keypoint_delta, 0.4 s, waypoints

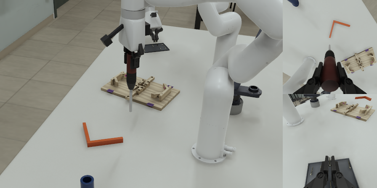R 107 822 2000, 22 56 -80, -97 7 -22, 6. L -10 560 1167, 0 100 0, -50 0 87, 34. Camera 896, 2 51 86, 100 -4 0

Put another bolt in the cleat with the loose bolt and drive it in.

R483463414500517513515529527 L500499500517500471483500529
